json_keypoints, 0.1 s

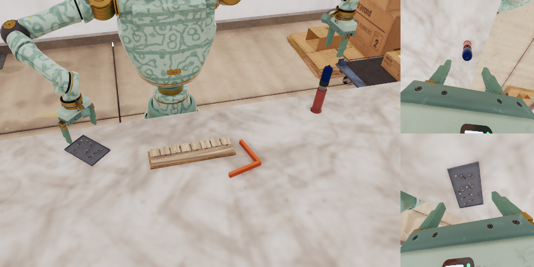R 385 -378 865, 0 0 -100, 71 -71 0, 108. L 354 577 1059, 0 0 -100, -100 -1 0, 72. Base. Camera 1365 -165 1711, -71 16 -69, 22 98 0
{"right": {"points": [385.9, -377.7, 984.5, 340.1, -332.5, 864.7, 430.9, -423.0, 864.4]}, "left": {"points": [353.4, 577.4, 1178.8, 307.7, 577.0, 1058.7, 399.7, 577.8, 1058.9]}, "base": [0.0, 0.0, 0.000]}

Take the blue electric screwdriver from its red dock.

{"right": {"points": [387.7, -380.0, 982.2, 350.1, -356.4, 862.3, 424.5, -403.7, 862.0]}, "left": {"points": [353.0, 577.7, 1168.4, 307.1, 577.3, 1048.3, 399.2, 578.0, 1048.4]}}
